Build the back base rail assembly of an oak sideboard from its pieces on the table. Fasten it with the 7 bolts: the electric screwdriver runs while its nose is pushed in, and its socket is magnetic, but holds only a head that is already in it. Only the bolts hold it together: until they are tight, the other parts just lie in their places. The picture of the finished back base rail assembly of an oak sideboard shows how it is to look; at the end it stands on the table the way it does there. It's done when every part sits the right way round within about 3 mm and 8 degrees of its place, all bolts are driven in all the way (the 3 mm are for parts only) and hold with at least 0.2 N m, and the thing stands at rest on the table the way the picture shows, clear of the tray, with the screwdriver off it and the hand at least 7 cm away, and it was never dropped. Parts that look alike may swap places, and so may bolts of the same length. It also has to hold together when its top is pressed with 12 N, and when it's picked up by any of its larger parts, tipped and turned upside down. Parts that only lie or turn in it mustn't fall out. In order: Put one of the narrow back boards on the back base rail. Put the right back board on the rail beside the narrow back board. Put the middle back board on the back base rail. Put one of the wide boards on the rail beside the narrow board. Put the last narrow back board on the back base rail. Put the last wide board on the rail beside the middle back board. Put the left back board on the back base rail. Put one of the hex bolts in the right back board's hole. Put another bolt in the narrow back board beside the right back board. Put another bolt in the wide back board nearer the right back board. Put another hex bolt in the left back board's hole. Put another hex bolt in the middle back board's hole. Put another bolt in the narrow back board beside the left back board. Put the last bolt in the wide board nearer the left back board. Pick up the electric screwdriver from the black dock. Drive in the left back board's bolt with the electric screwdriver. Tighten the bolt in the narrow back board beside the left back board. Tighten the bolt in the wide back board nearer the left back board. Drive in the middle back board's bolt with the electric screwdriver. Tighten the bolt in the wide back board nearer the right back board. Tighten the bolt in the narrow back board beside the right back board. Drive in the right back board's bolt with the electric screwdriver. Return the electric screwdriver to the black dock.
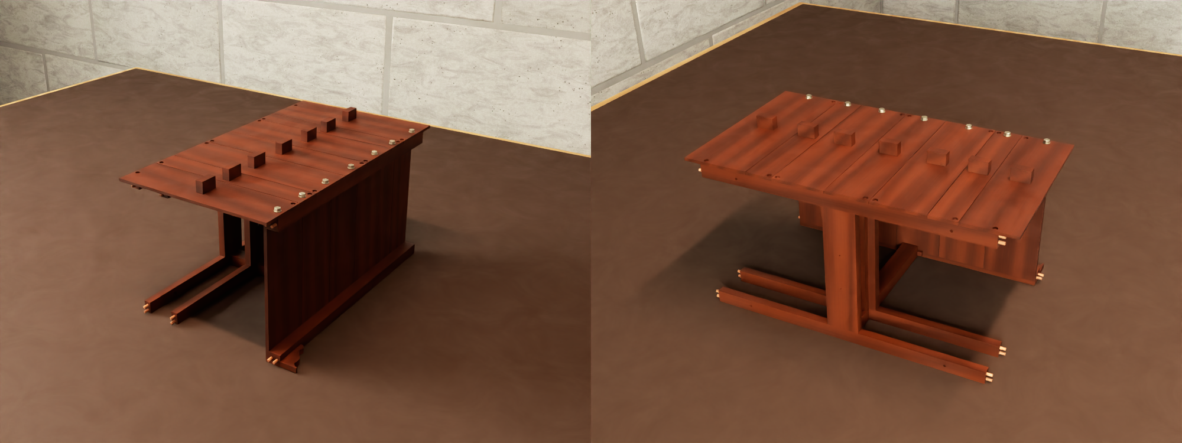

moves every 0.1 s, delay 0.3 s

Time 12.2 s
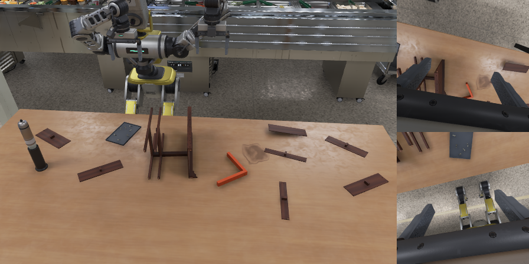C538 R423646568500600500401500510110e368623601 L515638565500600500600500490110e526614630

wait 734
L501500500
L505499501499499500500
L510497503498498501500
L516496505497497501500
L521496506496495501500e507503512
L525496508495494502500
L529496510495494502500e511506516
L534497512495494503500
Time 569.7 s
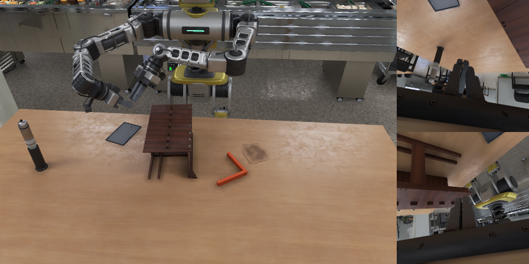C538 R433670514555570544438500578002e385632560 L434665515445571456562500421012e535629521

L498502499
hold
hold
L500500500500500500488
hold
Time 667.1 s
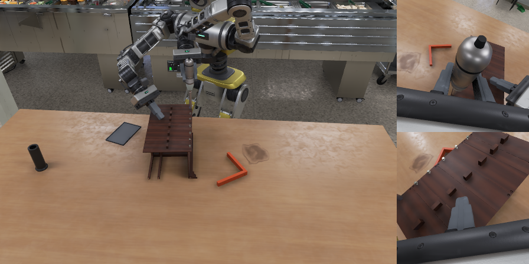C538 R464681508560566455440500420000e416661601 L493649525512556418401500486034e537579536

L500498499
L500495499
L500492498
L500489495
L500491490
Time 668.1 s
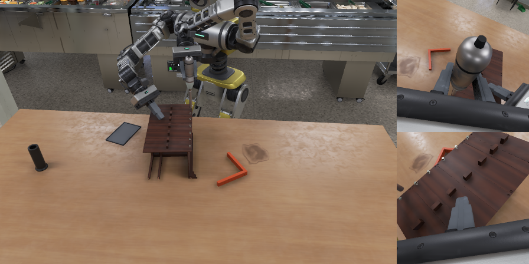C538 R464681508560566455440500420000e416661601 L493644517512557418401500486034e544580534

hold
hold
hold
hold
hold
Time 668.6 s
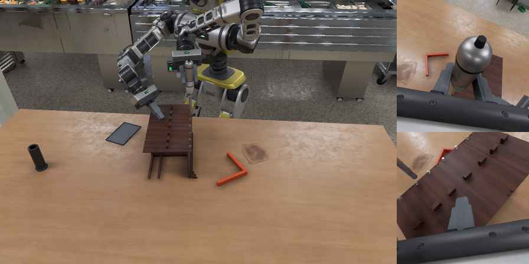C538 R464681508560566455440500420000e416661601 L493644511512557418401500486034e547581533

hold
hold
hold
hold
hold
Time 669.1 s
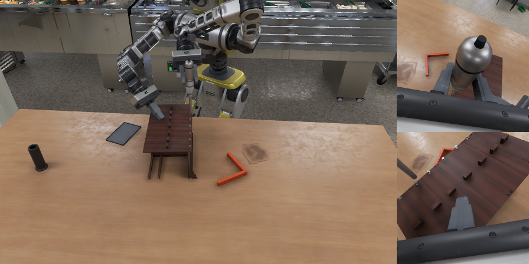C538 R464681508560566455440500420000e416661601 L493644511512557418401500486034e547581533

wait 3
L499502502
L498504506
L498505507
L499506504
L499506500
L499505499
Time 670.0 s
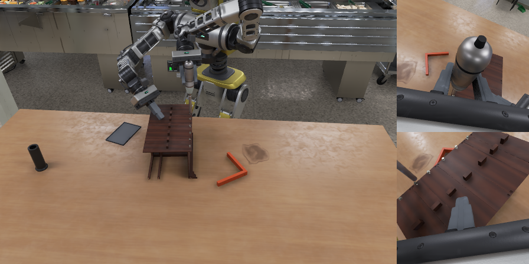C538 R464681508560566455440500420000e416661601 L493645513512557418401500486034e545581533

L500506499
L501508499
hold
hold
hold
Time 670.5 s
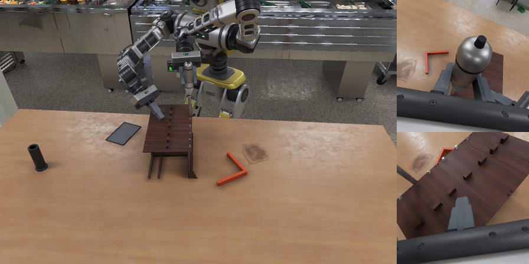C538 R464681508560566455440499420000e416661601 L493647513512556418401500486034e544581533

hold
hold
hold
hold
hold
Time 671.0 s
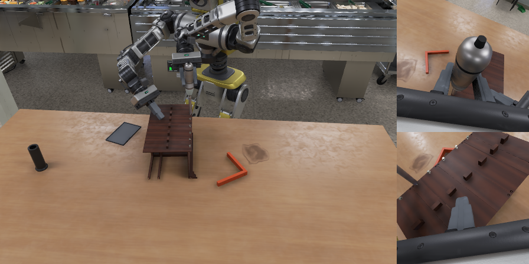C538 R464681508560566455440499420000e416661601 L493648513512556418401500486034e544582532

hold
hold
hold
hold
L500504498
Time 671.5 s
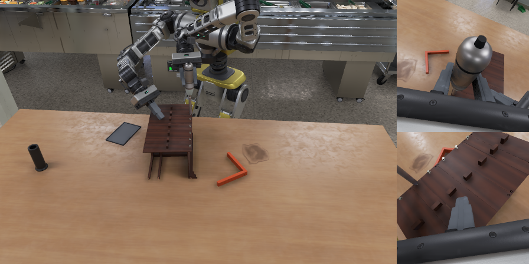C538 R464681508560566455440500420000e416661601 L493648513512556418401500486034e544582532

L500505498
hold
hold
hold
L500505499
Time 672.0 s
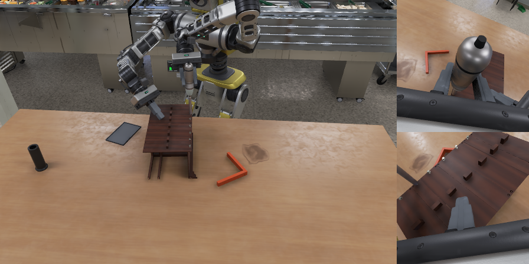C538 R464681508560566455440499420000e416661601 L493648513512556418401500486034e544582532

hold
hold
hold
hold
hold
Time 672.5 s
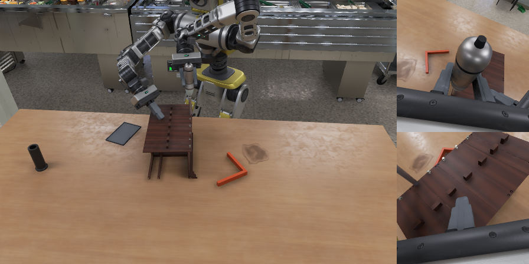C538 R464681508560566455440499420000e416661601 L493648513512556418401500486034e543582532

L500505498
hold
hold
L500505499
hold
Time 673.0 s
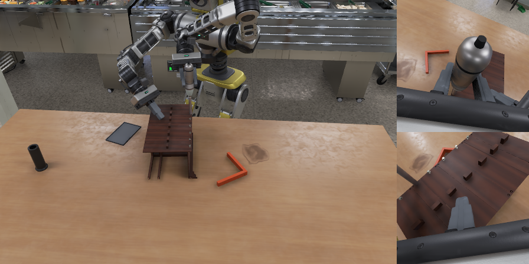C538 R464681508560566455440499420000e416661601 L493648513512556418401500486034e543582532

hold
hold
L500505499
hold
L500506499
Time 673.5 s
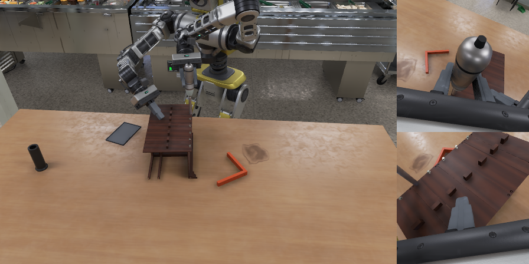C538 R464681508560566455440500420000e416661601 L493648514512556418401500486034e543582532

hold
hold
hold
hold
hold
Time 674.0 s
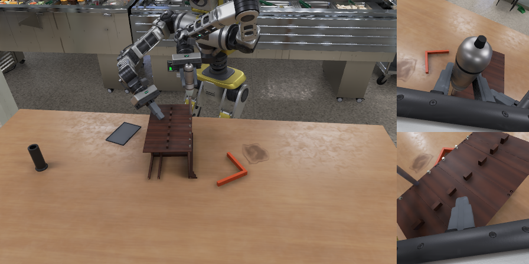C538 R464681508560566455440499420000e416661601 L493649514512556418401500486034e543582532

hold
L499506499501502499500
hold
hold
hold
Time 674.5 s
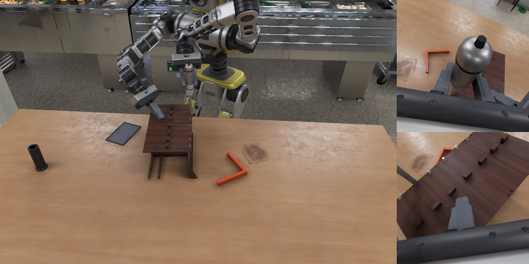C538 R464681508560566455440499420000e416661601 L493649514512556418401500486034e543582532

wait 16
L500504498
L500501498
L500497499
L500495499
L500493498
L500489497
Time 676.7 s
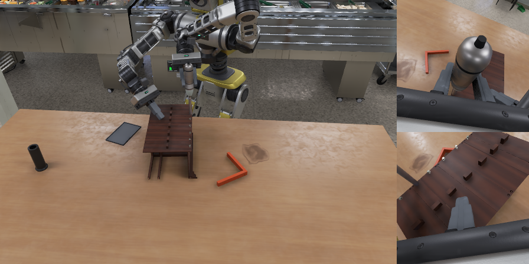C538 R464681508560566455440500420000e416661601 L493648513512556418401500486034e544582532

L501492491
L501497481
L501500475
L500501475e508504495
L500501482
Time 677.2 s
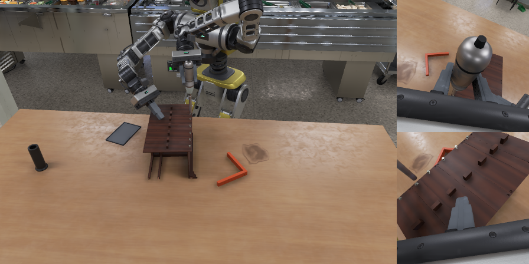C538 R464681508560566455440500420000e416661601 L493644509512557418401501486034e548582532

L500500492
L500500498
hold
hold
hold
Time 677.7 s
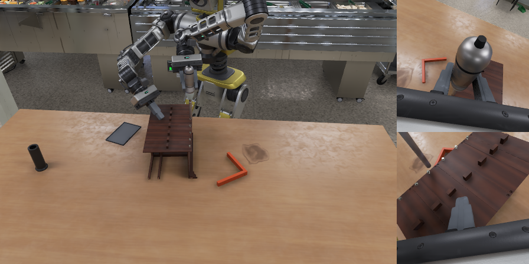C538 R464681508560566455440500420000e416661601 L493645501512557418401501486034e550583530

hold
hold
hold
hold
hold
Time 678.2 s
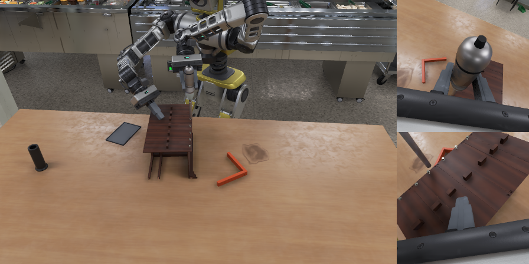C538 R464681508560566455440500420000e416661601 L493645501512557418401501486034e550583530

hold
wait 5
L499500502
L498502506
L497504507
L498505504
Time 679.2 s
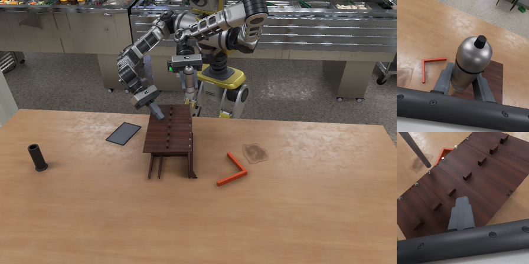C538 R464681507560566455440500420000e416661601 L493645502512557418401501486034e550583530

L499505501
L500506500
L500507499
L500508499
L500509499
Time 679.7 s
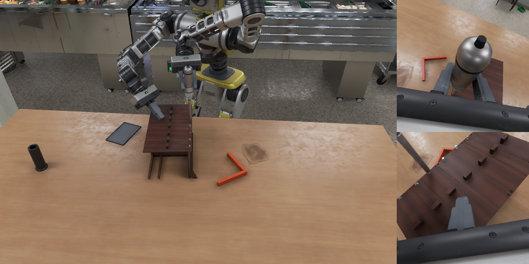C538 R464681508560566455440499420000e416661601 L493647504512556418401501486034e548583530

hold
hold
hold
hold
hold
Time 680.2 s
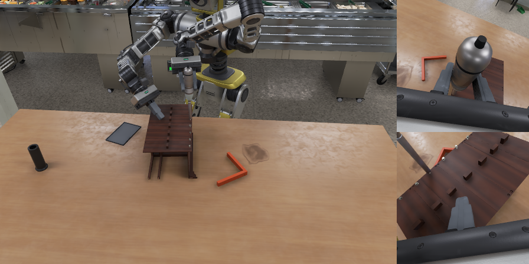C538 R464681508560566455440499420000e416661601 L493648504512556418401501486034e547584530

hold
hold
L500505498
hold
hold
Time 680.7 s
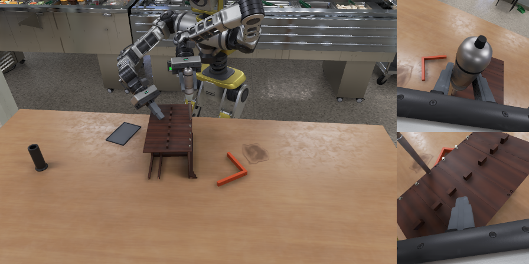C538 R464681508560566455440500420000e416661601 L493648504512556418401501486034e547584530

hold
hold
hold
L500505498
hold
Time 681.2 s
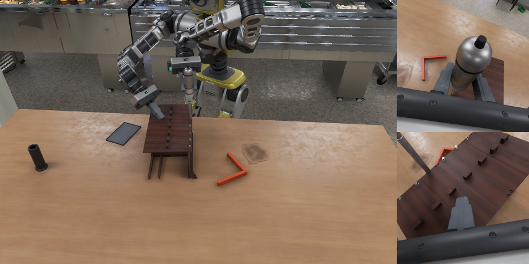C538 R464681508560566455440500420000e416661601 L493648504512556418401501486034e547584530

L500506498
hold
hold
hold
hold
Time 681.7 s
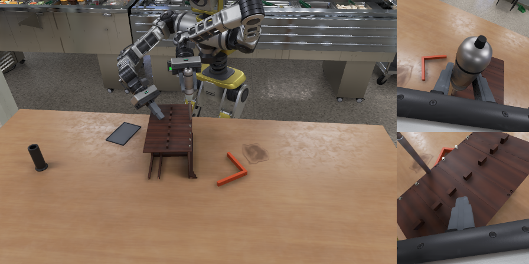C538 R464681508560566455440499420000e416661601 L493648504512556418401501486034e547584529

L500505499
hold
hold
hold
L500506498
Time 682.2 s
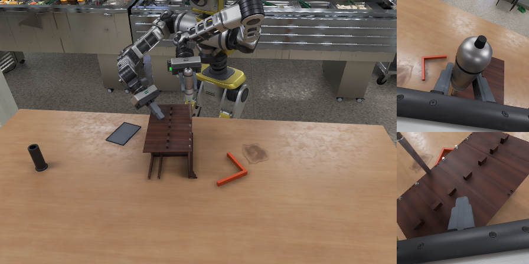C538 R464681508560566455440500420000e416661601 L493648504512556418401501486034e547584530

hold
hold
hold
L500506499
hold
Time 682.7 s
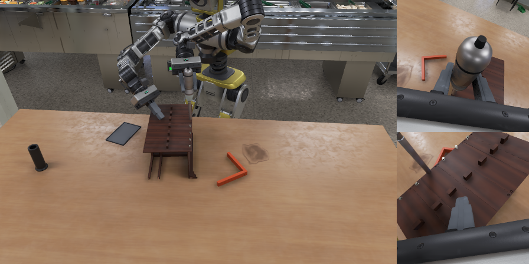C538 R464681508560566455440499420000e416661601 L493648504512556418401501486034e547584529

hold
hold
L500506499
hold
hold
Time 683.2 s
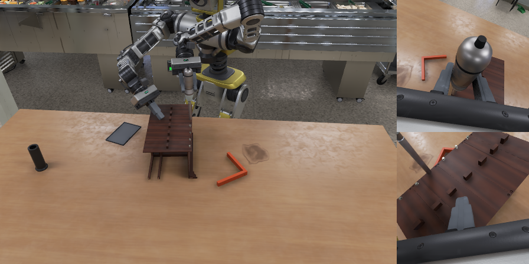C538 R464681508560566455440500420000e416661601 L493648504512556418401501486034e547584529

hold
hold
hold
hold
hold
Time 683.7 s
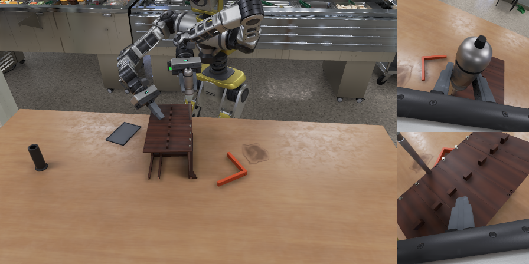C538 R464681508560566455440500420000e416661601 L493649504512556418401500486034e547584529

hold
hold
hold
hold
hold
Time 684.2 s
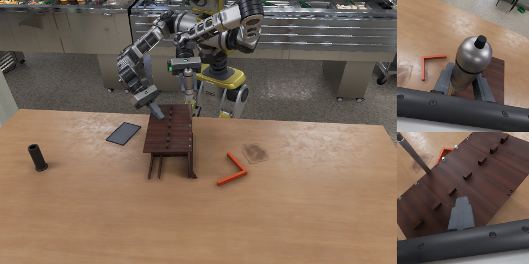C538 R464681508560566455440499420000e416661601 L493649504512556418401501486034e547584529

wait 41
L499504498
L499500498
L500496498
L500493499
L500491497
L500489493
L501494484
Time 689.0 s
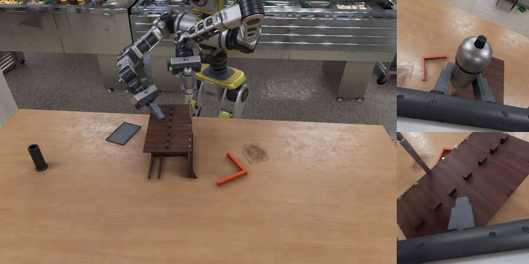C538 R464681508560566455440500420000e416661601 L493648504512557418401501486034e548584530

L501498475e508503497
L501501472
L500500475
L500500483e505508492
L499500492
